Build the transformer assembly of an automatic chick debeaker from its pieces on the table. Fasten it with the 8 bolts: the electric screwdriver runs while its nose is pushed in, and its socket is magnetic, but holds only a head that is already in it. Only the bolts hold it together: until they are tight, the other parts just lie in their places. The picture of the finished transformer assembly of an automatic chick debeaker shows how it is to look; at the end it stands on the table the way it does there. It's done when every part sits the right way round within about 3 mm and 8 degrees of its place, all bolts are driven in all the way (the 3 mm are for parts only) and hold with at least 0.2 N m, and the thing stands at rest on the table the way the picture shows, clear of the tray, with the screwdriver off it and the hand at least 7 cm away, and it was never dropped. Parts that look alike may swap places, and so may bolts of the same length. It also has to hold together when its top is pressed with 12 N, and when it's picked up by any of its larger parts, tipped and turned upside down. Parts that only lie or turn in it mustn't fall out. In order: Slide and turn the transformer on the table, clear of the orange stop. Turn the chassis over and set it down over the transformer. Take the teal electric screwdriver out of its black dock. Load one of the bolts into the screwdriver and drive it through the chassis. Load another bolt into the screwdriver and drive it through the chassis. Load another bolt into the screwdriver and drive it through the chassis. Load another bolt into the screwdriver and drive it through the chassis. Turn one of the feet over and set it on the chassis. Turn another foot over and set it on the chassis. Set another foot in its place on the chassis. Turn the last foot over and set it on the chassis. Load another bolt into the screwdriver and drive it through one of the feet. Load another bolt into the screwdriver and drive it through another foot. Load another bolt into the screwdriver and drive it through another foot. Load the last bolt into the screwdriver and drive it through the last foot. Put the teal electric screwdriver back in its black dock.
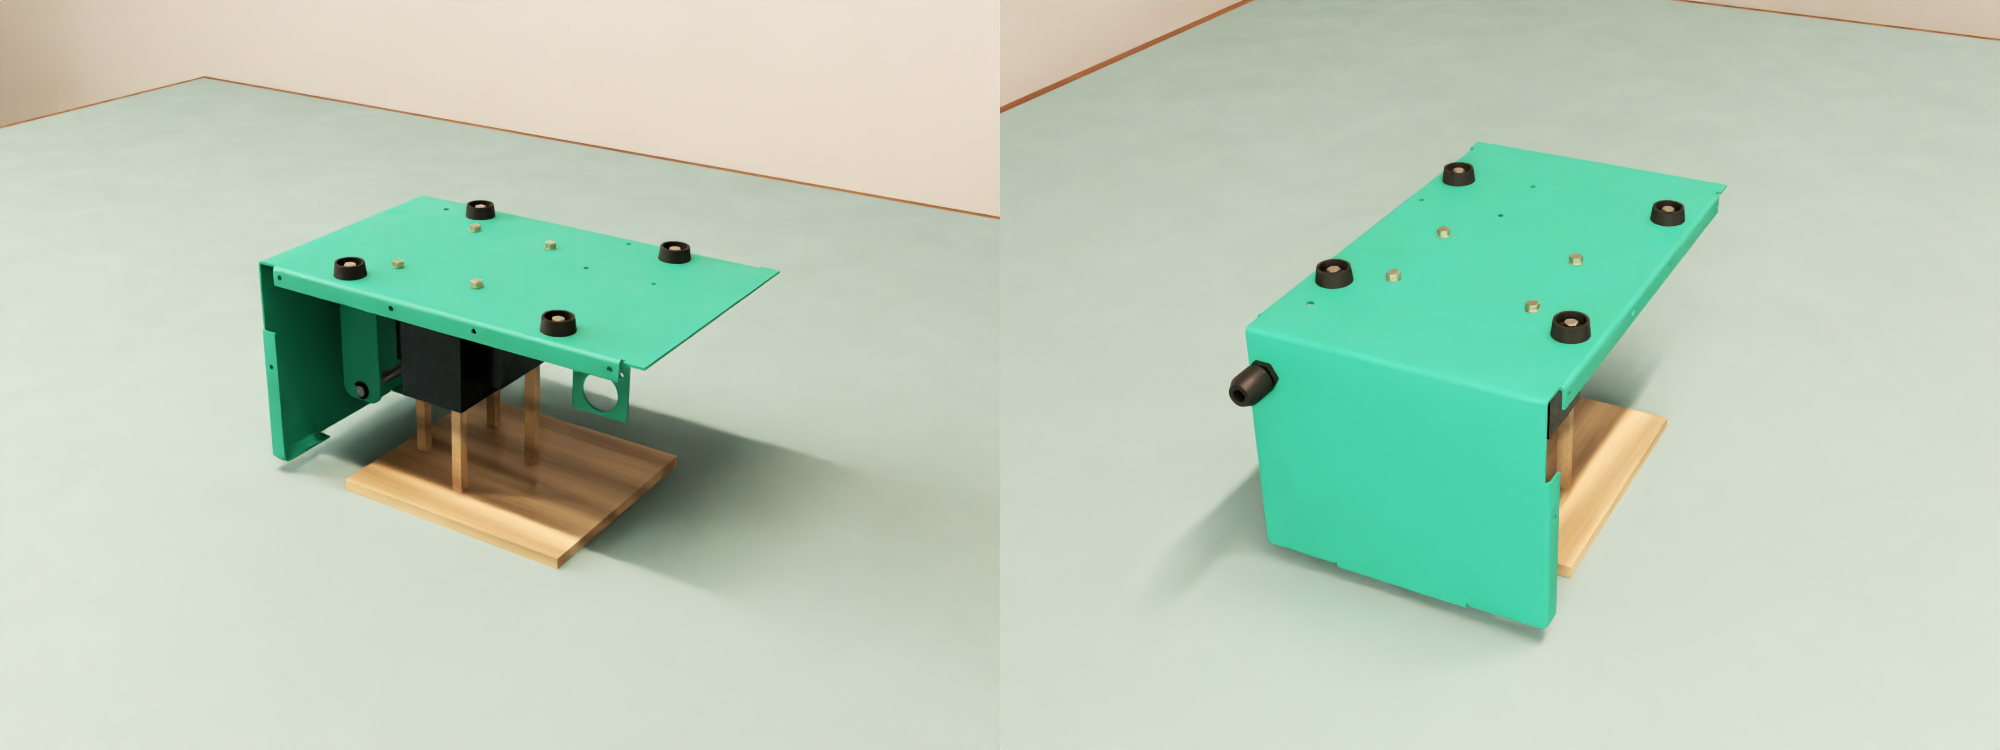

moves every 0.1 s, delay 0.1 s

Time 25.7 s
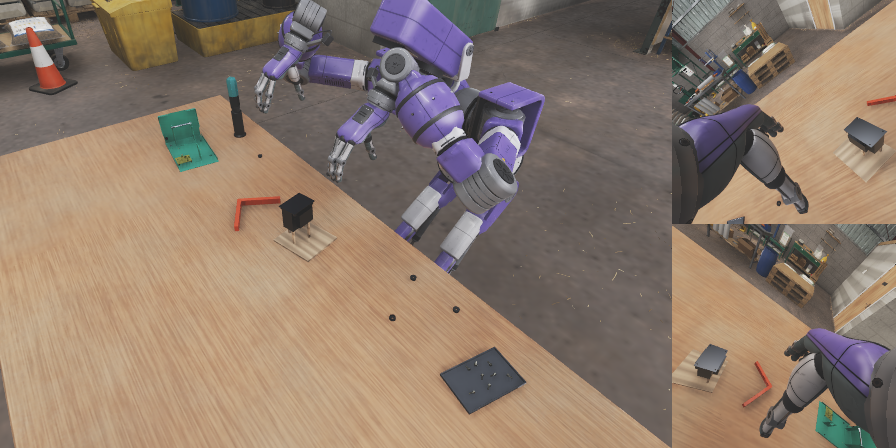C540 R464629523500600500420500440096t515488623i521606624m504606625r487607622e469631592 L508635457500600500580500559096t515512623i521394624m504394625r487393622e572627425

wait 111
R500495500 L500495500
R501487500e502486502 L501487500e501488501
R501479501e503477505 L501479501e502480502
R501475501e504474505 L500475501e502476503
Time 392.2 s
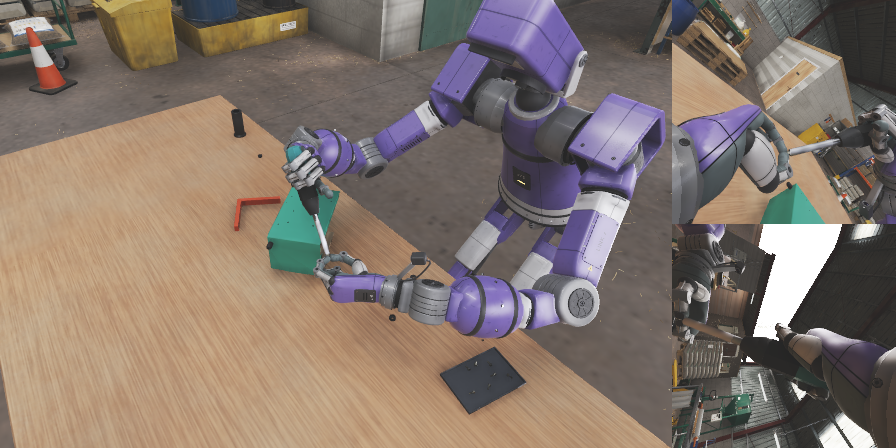C540 R476622415449506414570445455000t564597578i521540588m505533579r489526563e522668515 L494658406448505585585500552000t518461606i519449608m507455563r490457556e612672389

R501499499
R502498497503502500500r500503493 Lt501495498
R503496494507504501500 Li501504498
R504495492510507500500
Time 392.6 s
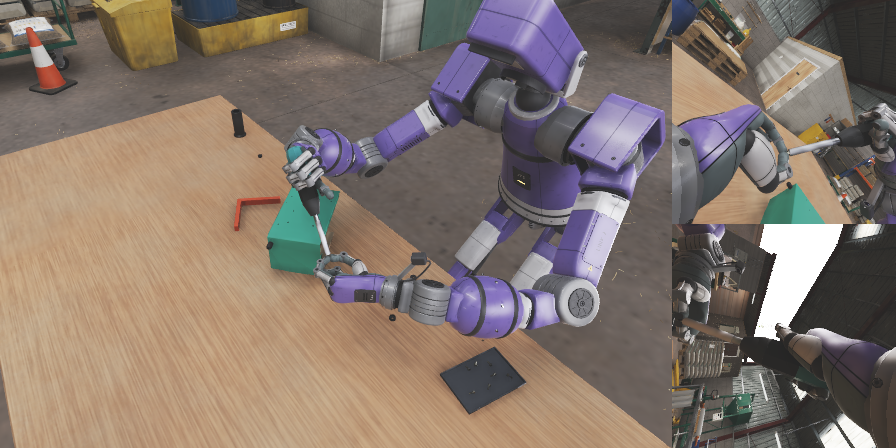C540 R476622414449507415570446453000t564597578i521540588m505533579r489526563e521667516 L494658406448505585585500552000t518461606i519449608m507455563r490457556e612672389

R504496493512510499500
R504497494512512499500
R504497494511514499500
R504498495511515498500
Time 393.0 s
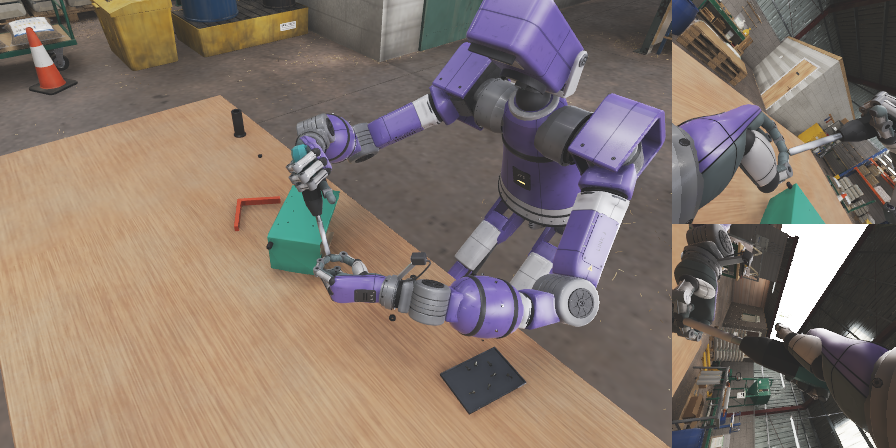C540 R477621411438521425563455436000t564597578i521540588m505533579r489525563e515658521 L494658406448505585586500552000t518461606i520448608m507455563r490457556e612672389

R503498496510516497500
R502499497510518497500r500503493
R502498498510519497500
R502499499509518497500 Lt502496498
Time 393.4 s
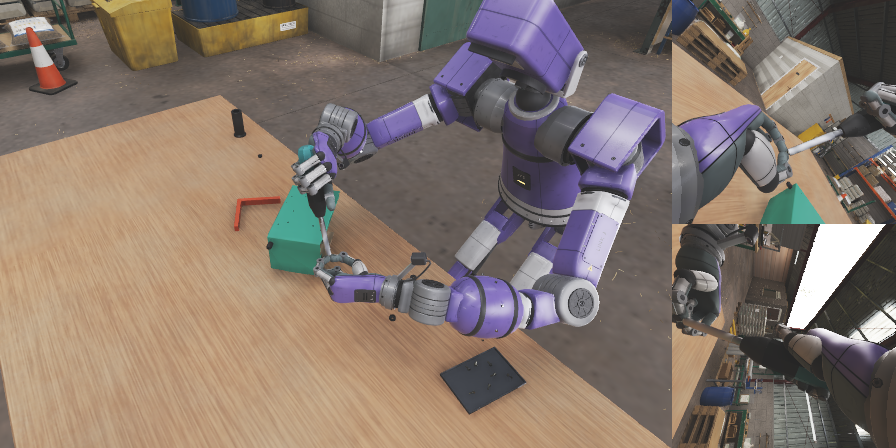C540 R478621410423533446544465417000t564597578i521540588m505533579r489525563e514656514 L494658406448505585585500552000t517461606i520448608m507455563r490457556e612672390

R502500499508518498500
R501501501506518497500
R501501504504518496500 Li500505497
R501502506504519495500
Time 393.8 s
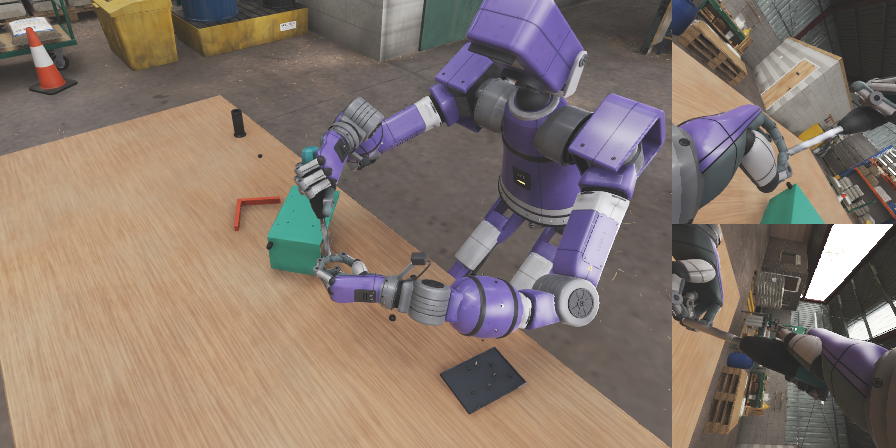C540 R478621411413540471519474405000t564597578i521540588m505533579r489525562e515654503 L494658406448505585585500552000t517461606i520448608m507455563r490457556e612672389

R501502506503519495500
R501502505503518495500 Li501504497
R502502505503517495500r500503493
R502501503503513496500 Lt502497498
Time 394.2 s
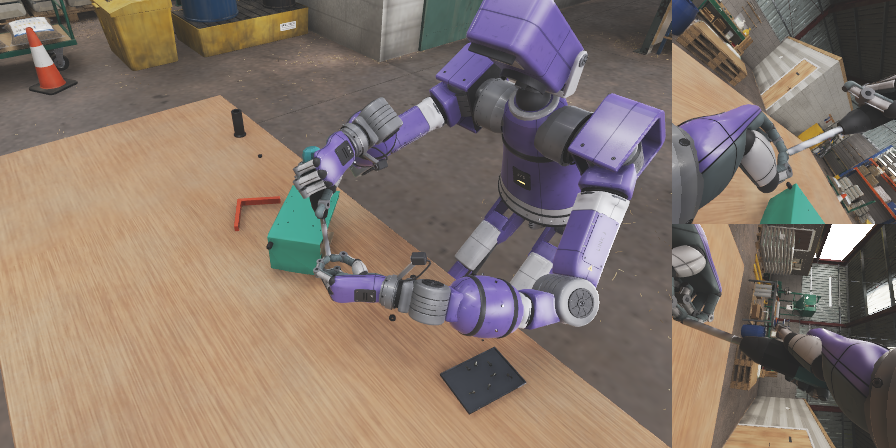C540 R477621414412547497491477403000t564597578i521540588m505533579r489525562e516652494 L494658406448505585585500552000t518461606i519448608m507455563r490457556e612672389

R501499501
L500500501t501496498
hold
hold
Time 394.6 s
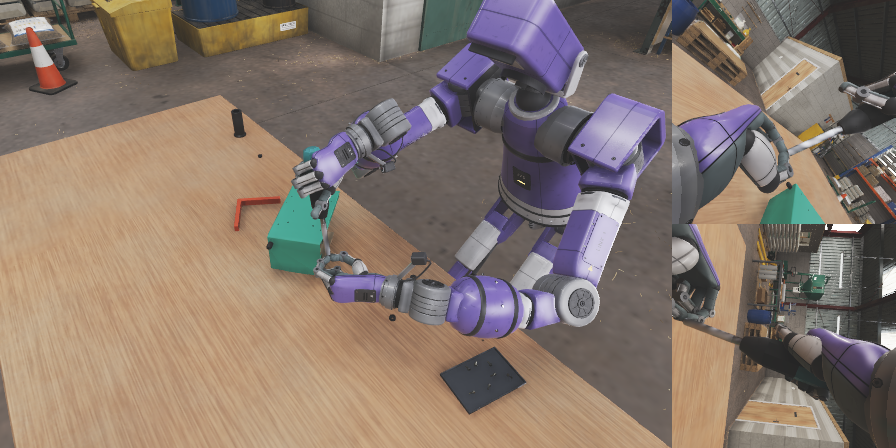C540 R478622416413549508479480404000t564597578i521540588m505533579r489525562e517650489 L494658406448505585585500552000t518461606i519449608m507455563r490457556e612672389

R501499500
hold
hold
hold
R501499500499500499500
hold
R501498500
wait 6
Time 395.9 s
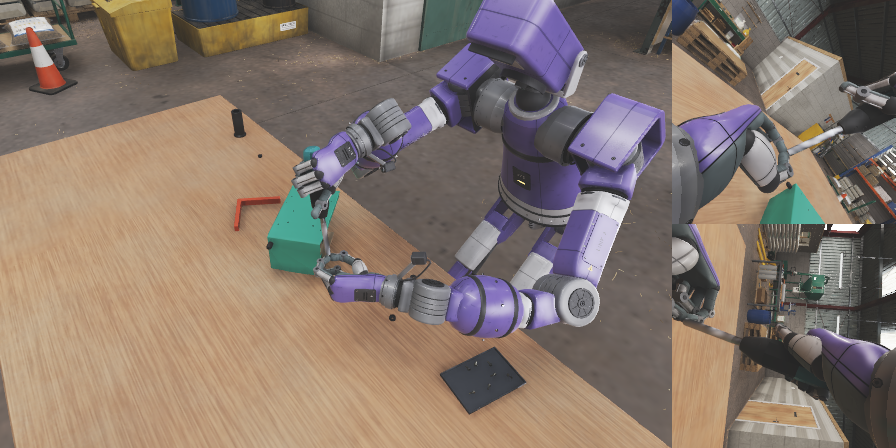C540 R478621416413549508480480404000t564596578i521540588m505533579r489525562e517650489 L494658406448505585585500552000t519461606i519449608m507455563r490457556e612671389

hold
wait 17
Li501504497
hold
hold
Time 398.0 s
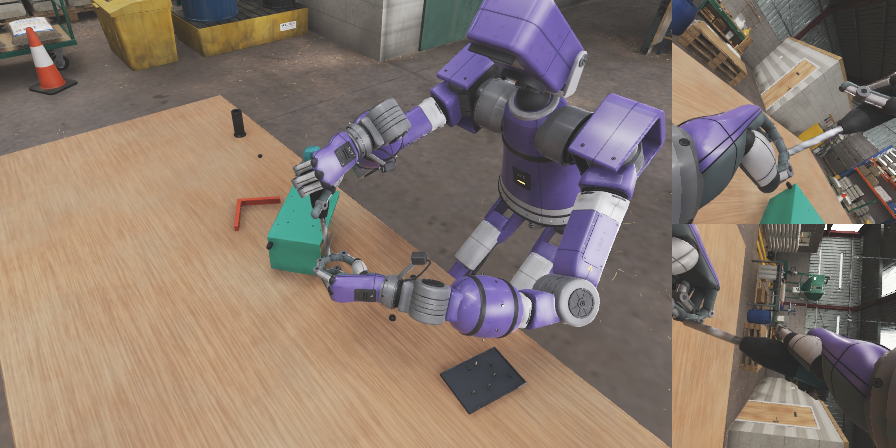C540 R478621416413549508480480404000t564596578i521540588m505533579r489525562e517650489 L494658406448505585585500552000t519461606i519449608m507455563r490457556e612671389

hold
Lt500498499i500502499
Lt499500500i499500500
Lt500501500i500499500
